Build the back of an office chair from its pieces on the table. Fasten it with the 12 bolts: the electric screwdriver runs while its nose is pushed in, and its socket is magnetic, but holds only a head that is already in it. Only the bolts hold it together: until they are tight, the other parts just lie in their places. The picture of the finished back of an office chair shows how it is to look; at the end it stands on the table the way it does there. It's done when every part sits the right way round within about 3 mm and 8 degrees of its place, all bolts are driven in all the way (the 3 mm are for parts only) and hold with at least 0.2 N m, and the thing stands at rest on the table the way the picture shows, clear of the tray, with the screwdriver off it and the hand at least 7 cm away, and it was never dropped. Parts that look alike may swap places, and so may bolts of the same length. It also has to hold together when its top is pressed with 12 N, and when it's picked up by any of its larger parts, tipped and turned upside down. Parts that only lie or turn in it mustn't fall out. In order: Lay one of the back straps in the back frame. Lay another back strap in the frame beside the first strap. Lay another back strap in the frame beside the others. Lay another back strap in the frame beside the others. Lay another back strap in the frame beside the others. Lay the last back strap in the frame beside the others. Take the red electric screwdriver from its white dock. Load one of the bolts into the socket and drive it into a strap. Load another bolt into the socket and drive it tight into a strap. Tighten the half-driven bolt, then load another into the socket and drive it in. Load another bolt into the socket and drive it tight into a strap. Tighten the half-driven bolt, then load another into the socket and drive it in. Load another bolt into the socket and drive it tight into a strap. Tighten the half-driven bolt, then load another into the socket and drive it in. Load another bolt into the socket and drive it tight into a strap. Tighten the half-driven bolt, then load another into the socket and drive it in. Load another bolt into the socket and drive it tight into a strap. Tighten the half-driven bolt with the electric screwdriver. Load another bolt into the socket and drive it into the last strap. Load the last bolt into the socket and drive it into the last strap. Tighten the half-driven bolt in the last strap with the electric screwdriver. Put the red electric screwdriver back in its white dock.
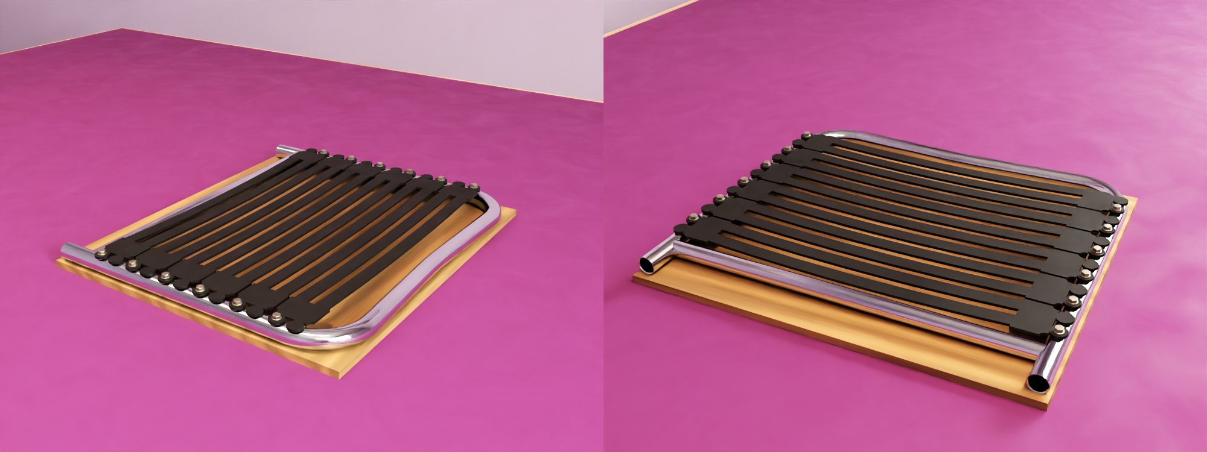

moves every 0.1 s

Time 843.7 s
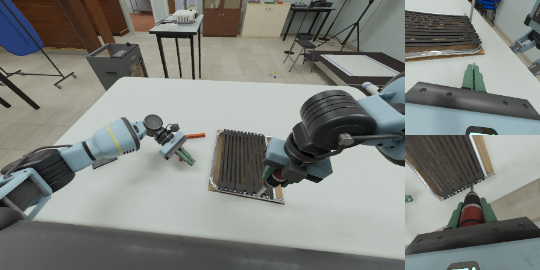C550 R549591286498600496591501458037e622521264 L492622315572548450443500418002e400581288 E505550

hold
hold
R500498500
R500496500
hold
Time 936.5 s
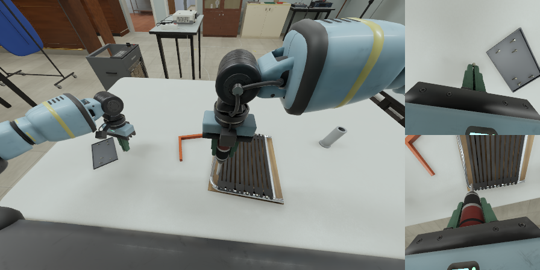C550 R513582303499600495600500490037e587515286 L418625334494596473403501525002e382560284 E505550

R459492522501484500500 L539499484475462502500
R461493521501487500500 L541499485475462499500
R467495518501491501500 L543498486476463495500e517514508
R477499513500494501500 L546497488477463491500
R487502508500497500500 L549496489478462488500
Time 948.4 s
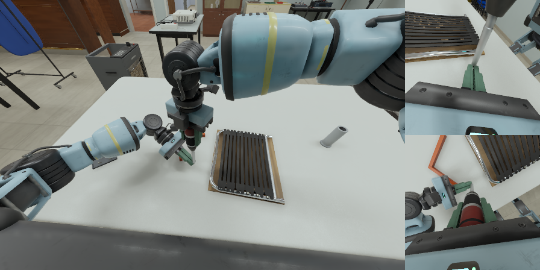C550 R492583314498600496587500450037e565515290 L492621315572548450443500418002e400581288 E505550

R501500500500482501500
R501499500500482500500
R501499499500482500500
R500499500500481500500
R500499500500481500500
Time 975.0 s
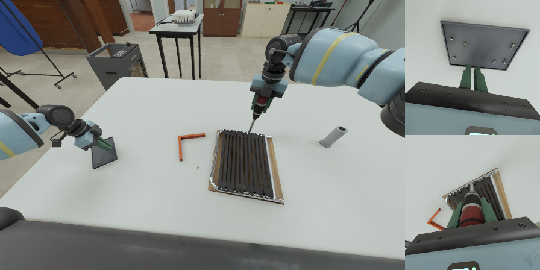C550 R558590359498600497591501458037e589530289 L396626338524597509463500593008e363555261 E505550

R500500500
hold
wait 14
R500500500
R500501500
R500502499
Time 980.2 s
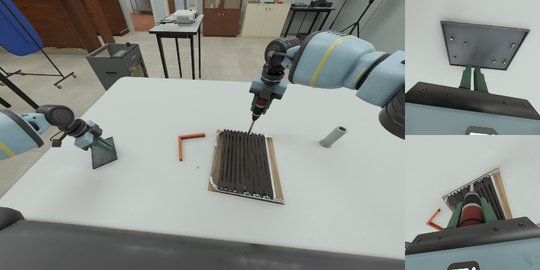C550 R558591359498600497591501458037e589530289 L396626338524597509463500593008e363555261 E505550

R500494500
R500494499
hold
R500498500
hold
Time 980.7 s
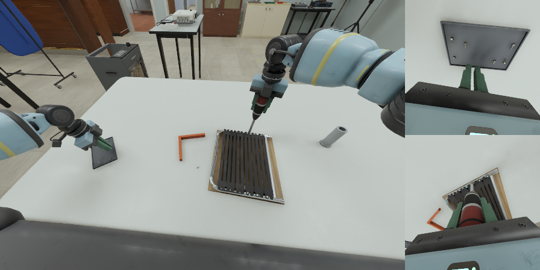C550 R558590359498600497591501458037e589530289 L396626338524597509463500593008e363555261 E505550

hold
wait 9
R500494500
R500486500
R499482500
R499483500
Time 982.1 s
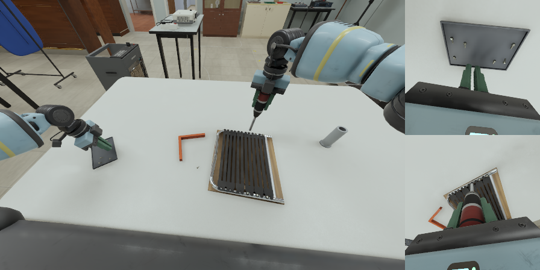C550 R558585359498600497591501458037e589528289 L396626338524597509463500593008e363555261 E505550

R500489500
hold
hold
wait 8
R500498499
hold
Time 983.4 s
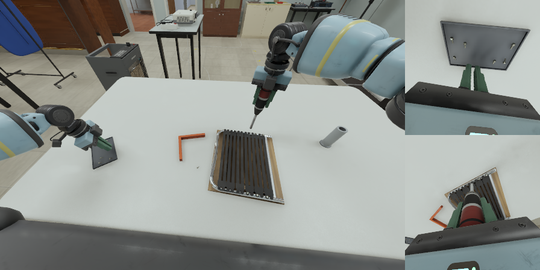C550 R558583359498600497591501458037e588527289 L396626338524597509463500593008e363555261 E505550

hold
hold
hold
hold
R500499500
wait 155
L502499499
L509494498
L519490496
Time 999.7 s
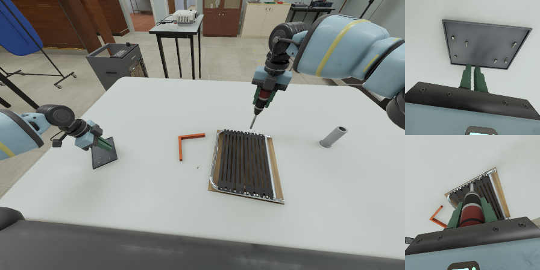C550 R558583359498600497591501458037e589527289 L398625338524597509463500593008e363555260 E505550

L533493494
L544497492
L550499490
L552500490
L551500491500498500500e511505517
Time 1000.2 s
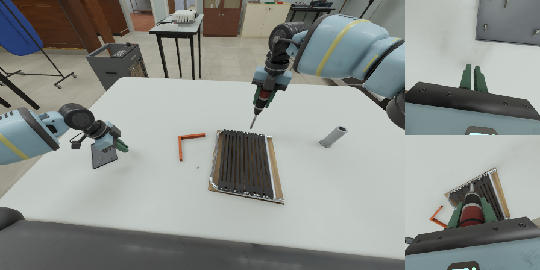C550 R558583359498600497591500458037e589527289 L421623333524597509463500593008e365557265 E505550

L550500491499496500500
L551499491499494501500
L551500491499492501500
L549501491499490501500
L549501491499489502500e526508526
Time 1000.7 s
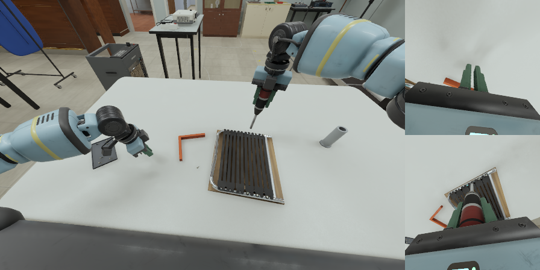C550 R558583359498600497591500458037e589527289 L448623328521597511451501587008e375562276 E505550

L549501490499489502500
L549500490499489502500
L549502489499488501500
L550501490499488501500e539510525
L548501490498489501500
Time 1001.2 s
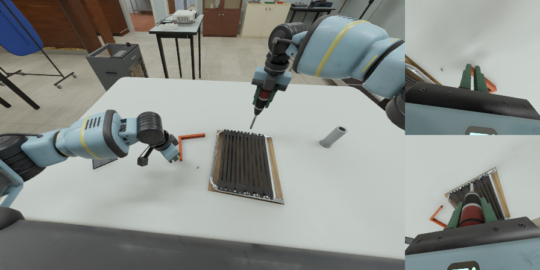C550 R558583359498600497591500458037e589527289 L475624323515598513434501575008e394568290 E505550

L548501490499491501500
L546502490499493501500
L539504492499494501500
L525507495
L513508497500499500500
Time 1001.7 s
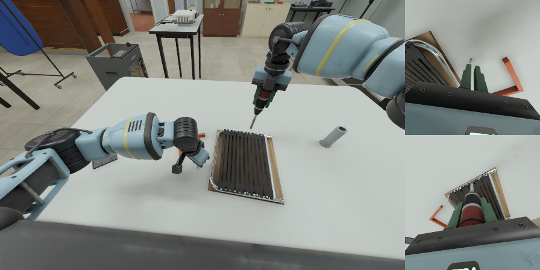C550 R558583359498600497591501458037e588527289 L496626318512599512425501566008e414572298 E505550

L504505500
hold
hold
hold
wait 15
L501503499
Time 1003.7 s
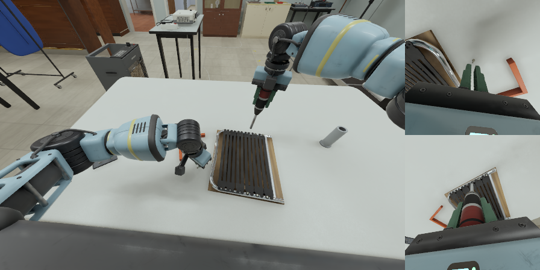C550 R558583359498600497591501458037e589527289 L497627318512599512425501566008e415573298 E505550

L502508500e501501500
L501511500
L500510500
L500507499
hold
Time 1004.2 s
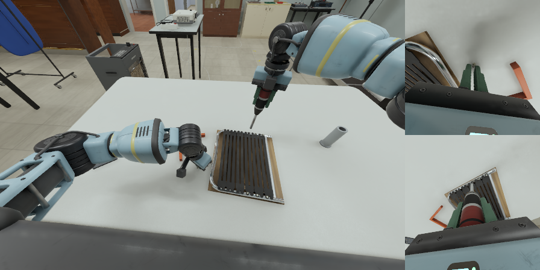C550 R558583359498600497591501458037e589527289 L498631318512599512425501566008e416574297 E505550

L500502500500500500492
hold
hold
hold
hold
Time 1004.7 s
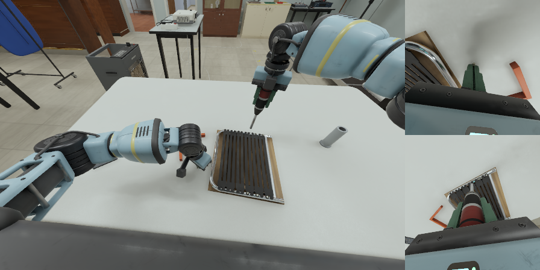C550 R558583359498600497591501458037e589527289 L498631318511599513425500566002e416574297 E505550

hold
hold
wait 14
L500499499499498500500
L500493498497495502500
L498487498493488505500
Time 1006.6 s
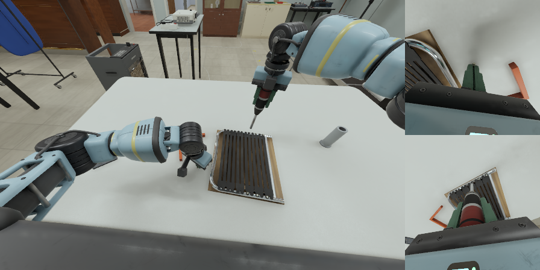C550 R558583359498600497591500458037e589527289 L497629318509599510421501561002e416574297 E505550

L496488497485478509500
L494491495478469512500
L495493493474466510500e521499504
L495494493472465507500
L496495494471464503500
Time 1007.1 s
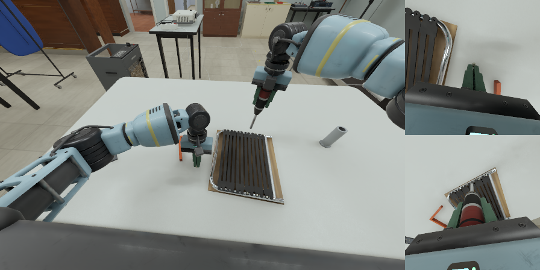C550 R558583359498600497591501458037e588527289 L495625315499594467400501506002e426574300 E505550

L498496494471464499500
L500497495472465495500
L500497496472465492500
L501497498474464488500
L502496501477465485500e468525477
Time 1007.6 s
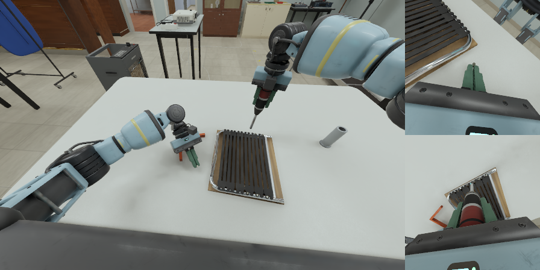C550 R558583359498600497591501458037e589527289 L495623313544564437418500442002e419584293 E505550

L501496502479466482500
L498496503484471483500
L492497503491482489500
L490497502496493496500
L494498501499499499500
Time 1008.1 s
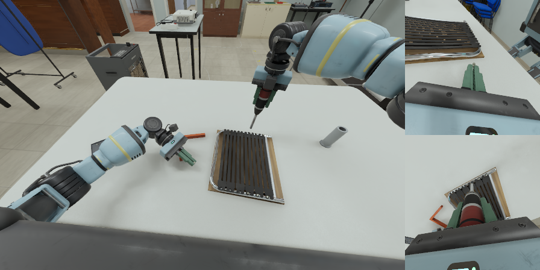C550 R558583359498600497591501458037e589527289 L492621315575540448444499417002e406593282 E505550

hold
L500500500
hold
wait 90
R498495499
R495487497
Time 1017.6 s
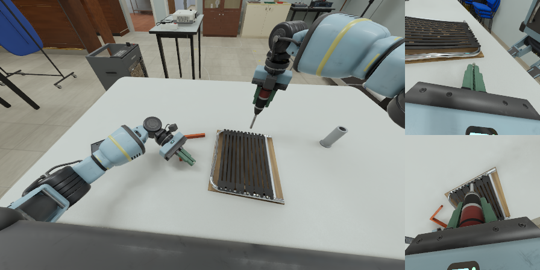C550 R558582358498600497591501458037e588526289 L492621315575540448443499418002e405593281 E505550

R487483491500498500500e500486497
R474488481500495500500 Le499499500
R464495474500493500500e502489496
R460501471499491500500
R459494472500490500500
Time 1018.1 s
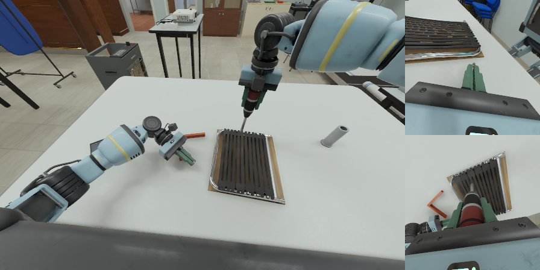C550 R541577347499600497595500469037e589520287 L492620314575540448443499418002e405593281 E505550

R459497471500489500500
R458500470500487500500
R458499471500487500500
R459498472499487500500
R459499472499487500500
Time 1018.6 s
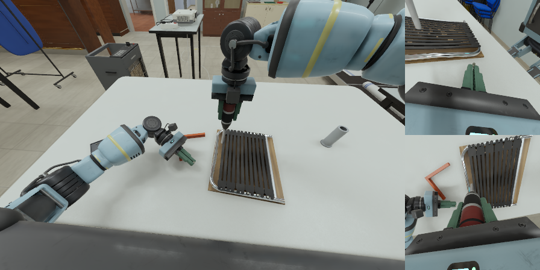C550 R519577331500600496600500492037e583517288 L492620314575540448443499418002e405593281 E505550

R458499471500488501500
R458498471500489501500
R459498472500490500500e474493503
R462499474500492500500
R468500478500494500500
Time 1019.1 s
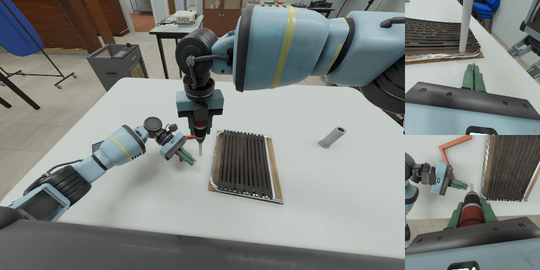C550 R497579318500600496599500510037e570517291 L492622315575540448443499418002e406593282 E505550

R479505484499496500500
R487502491
hold
hold
hold
R500499500
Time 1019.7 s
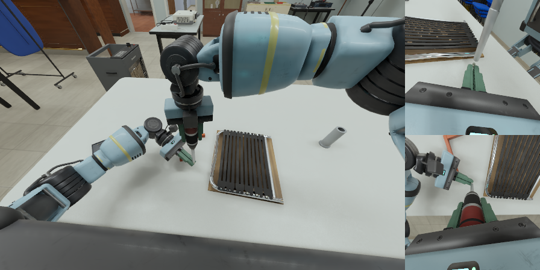C550 R493581314500600496599500512037e565517291 L492622315575540448443499418002e406593282 E505550

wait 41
R500500500
R500504500
R500507500
R500507500
R500505500500502500500 L500499500
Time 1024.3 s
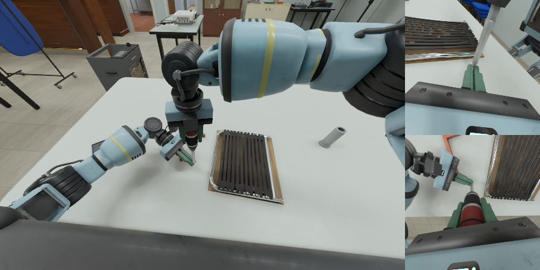C550 R493583314500600496599500512037e565519291 L492622315575540448443499418002e406593282 E505550

R500502500500508500500
R500500500500515500500
R500500500500519500500
R500501500500519500500
R500501500500519500500
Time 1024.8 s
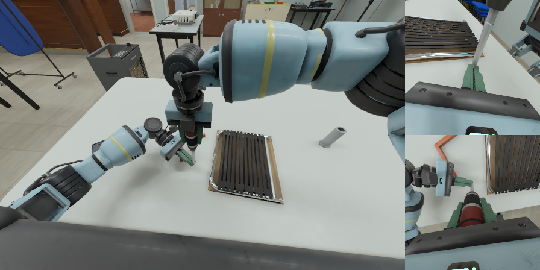C550 R492584314499600496599500486037e565518291 L492622315575541448443499418002e406593282 E505550

R499500500500519500500
R499500500500519500500
R499500500500519500500
R499500500500519500500
R499500500500518500500
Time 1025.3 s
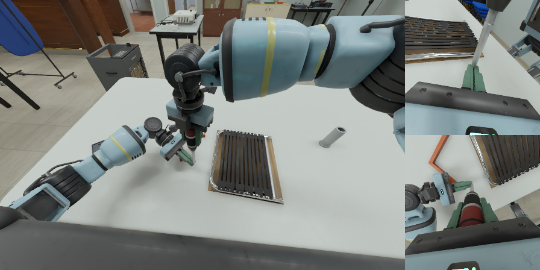C550 R492584314498600496588500452037e565516291 L492622315575540448443499418002e406593282 E505550

R499500500500518500500
R499500500500518500500
R500500500501519501500
R500500500501519501500
R500500500500518500500
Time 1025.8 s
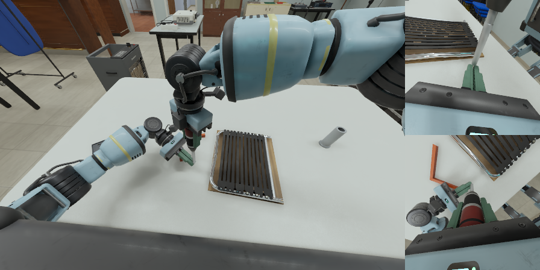C550 R492584314496600497566500425037e565514290 L492622315575540448443499418002e406593282 E505550

R499500500500517500500
R499500500500510500500
hold
hold
hold
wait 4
